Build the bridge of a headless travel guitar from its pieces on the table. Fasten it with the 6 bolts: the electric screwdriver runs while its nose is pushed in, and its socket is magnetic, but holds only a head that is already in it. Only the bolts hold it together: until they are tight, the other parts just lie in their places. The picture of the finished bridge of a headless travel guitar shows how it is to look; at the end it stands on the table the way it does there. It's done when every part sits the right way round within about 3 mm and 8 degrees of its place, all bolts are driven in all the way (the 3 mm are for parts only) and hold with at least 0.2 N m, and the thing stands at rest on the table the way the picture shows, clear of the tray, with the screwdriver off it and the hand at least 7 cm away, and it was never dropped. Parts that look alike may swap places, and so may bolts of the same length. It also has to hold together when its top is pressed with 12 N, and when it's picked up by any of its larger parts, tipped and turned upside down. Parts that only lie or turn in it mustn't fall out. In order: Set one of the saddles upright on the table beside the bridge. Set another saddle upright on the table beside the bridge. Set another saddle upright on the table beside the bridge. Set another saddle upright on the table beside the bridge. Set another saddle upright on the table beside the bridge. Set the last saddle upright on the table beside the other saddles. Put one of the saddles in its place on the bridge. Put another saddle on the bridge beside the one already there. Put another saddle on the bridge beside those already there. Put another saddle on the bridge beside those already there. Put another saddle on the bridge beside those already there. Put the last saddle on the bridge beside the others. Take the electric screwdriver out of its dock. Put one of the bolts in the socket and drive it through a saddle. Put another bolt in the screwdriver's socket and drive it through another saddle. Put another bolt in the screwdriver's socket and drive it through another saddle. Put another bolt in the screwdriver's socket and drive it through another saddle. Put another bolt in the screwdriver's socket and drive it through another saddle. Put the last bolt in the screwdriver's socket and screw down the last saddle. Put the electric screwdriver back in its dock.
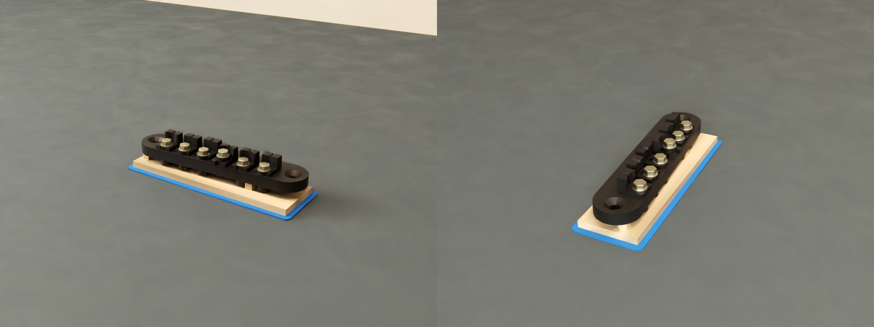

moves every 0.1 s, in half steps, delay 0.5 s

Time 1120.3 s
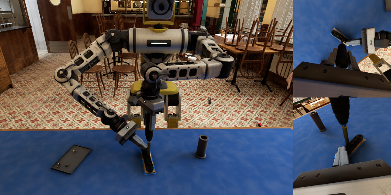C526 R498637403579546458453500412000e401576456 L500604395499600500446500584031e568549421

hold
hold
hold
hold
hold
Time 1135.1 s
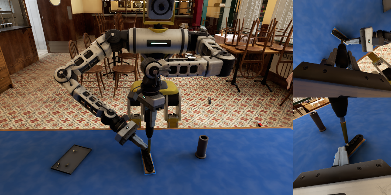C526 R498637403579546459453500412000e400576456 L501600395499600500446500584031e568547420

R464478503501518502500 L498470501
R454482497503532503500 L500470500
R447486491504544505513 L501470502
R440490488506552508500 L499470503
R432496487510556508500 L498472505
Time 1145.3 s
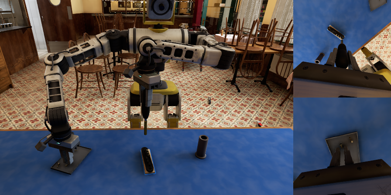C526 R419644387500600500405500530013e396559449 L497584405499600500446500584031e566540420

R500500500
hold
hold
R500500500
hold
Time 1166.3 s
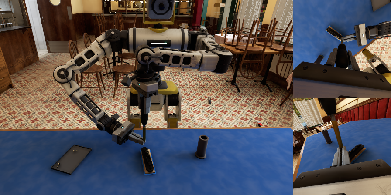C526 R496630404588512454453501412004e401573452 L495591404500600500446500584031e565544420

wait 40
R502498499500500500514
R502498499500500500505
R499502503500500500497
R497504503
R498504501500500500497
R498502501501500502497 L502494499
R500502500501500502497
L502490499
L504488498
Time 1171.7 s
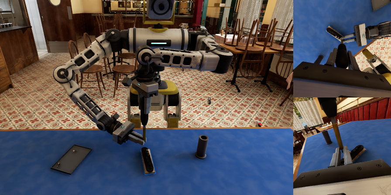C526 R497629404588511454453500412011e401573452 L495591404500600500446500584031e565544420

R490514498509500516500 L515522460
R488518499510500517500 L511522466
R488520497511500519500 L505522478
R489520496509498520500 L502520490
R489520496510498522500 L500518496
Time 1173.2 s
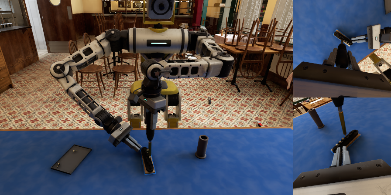C526 R491639403579546459454500411006e399568452 L501600391499600500446500584031e568548420

hold
hold
hold
hold
hold
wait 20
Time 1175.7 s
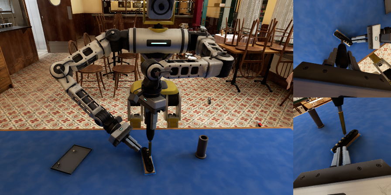C526 R491639403578547459454500411006e398569453 L501600391499600500446500584031e568548420

hold
hold
hold
hold
hold
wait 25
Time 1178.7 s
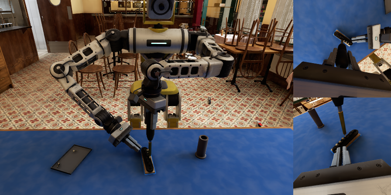C526 R491639403578547459454500411006e398569453 L501600391499600500446500584031e568548420

hold
hold
hold
hold
hold
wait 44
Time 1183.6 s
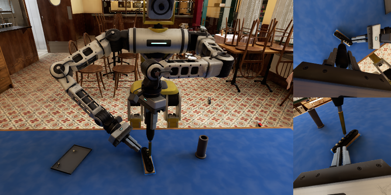C526 R491639403578547459454500411006e398569453 L501600391499600500446500584031e568548420

hold
hold
hold
hold
hold
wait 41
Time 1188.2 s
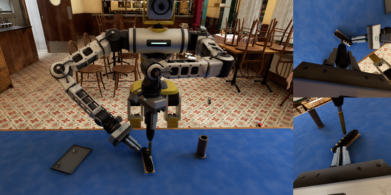C526 R491639403578547459454500411006e398569453 L501600391499600500446500584031e568548420

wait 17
L498500501
hold
L500502500
hold
L500502500
L500502500
L500502500
L500504500
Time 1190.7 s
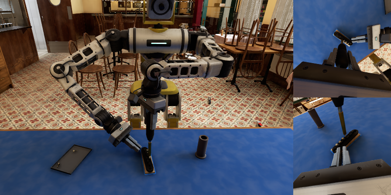C526 R491639403578547459454500411006e398569453 L501600391499600500446500584031e567548420

L500498500
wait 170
L500496500
L501494502
hold
L502498499
L501498497
L499498498
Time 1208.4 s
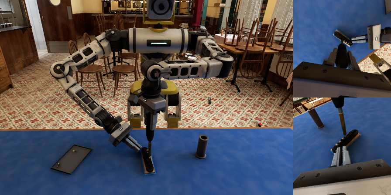C526 R491639403578547459454500411006e398569453 L501601391499600500446500584031e567548420

hold
hold
hold
hold
hold
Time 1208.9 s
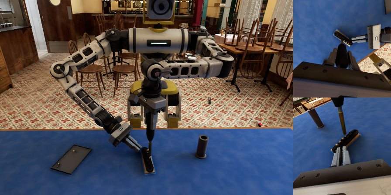C526 R491639403578547459454500411006e398569453 L501600391499600500446500584031e568548420

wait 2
L500500500
hold
L500502500
L500502500
L500502500
L500502500
L500504500
hold
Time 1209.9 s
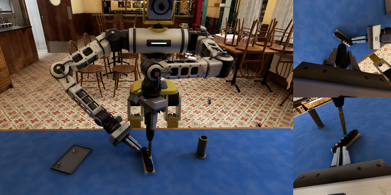C526 R491639403578547459454500411006e398569453 L501600391499600500446500584031e567548420

L500502500
L500502500
L500502500
L500502500
L500502500
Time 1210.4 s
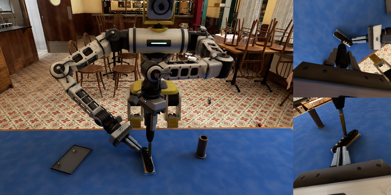C526 R491639403578547459454500411006e398569453 L501601391499600500446500584031e567549421

L500502500
hold
L500502500
hold
L500498500
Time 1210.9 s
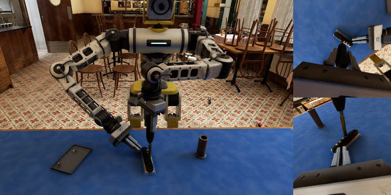C526 R491639403578547459454500411006e398569453 L501602391499600500446500584031e567549421

hold
hold
hold
hold
hold
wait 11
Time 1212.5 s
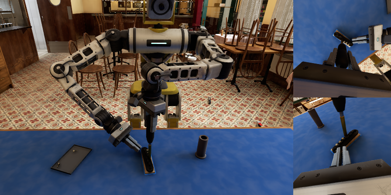C526 R491639403578547459454500411006e398569453 L501603391499600500446500584031e567549421

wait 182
R500500500500500500497
R500498500 L500502500
R502492499 L500504500
R503486497 L500508500
R505482497 L502512499
R509484496
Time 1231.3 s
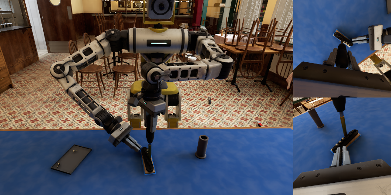C526 R491639403578547459454500411006e398569453 L501603391499600500446500584031e567549421

R513490494 L502510499
R520494491
R523498487
R523500487 L500508500
R520500486
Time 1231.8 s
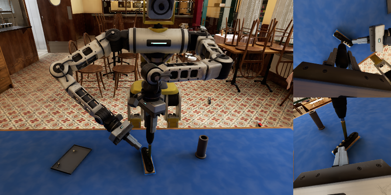C526 R492636402578547459454500411000e398568454 L501603391499600500446500584031e567550421

R514504492
R506508495
R504508498 L500510500
R500508500
R498508501
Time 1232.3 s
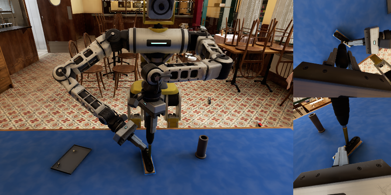C526 R497635400578547459454500411000e400574455 L501604391499600500446500584031e567550421

R499506498
hold
R500506500 L502510499
hold
hold
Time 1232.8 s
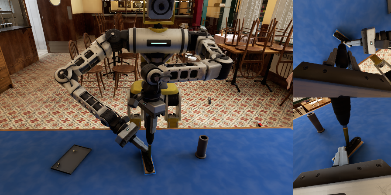C526 R499637399578547459454500411000e402576454 L501604391500600500446500584031e567550421

L500510500
R498506501
hold
hold
L500510500
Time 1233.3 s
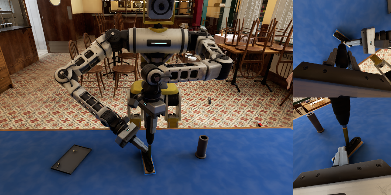C526 R499637399579546459454500411000e402576454 L501604391499600500446500584031e567550421

hold
hold
hold
hold
L500510500
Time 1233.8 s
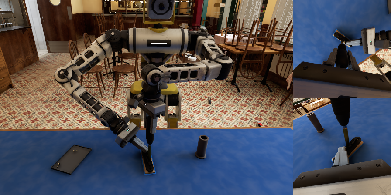C526 R499637399579546459454500411000e402575453 L501604391499600500446500584031e567550421

hold
L500510500
hold
hold
L500510500
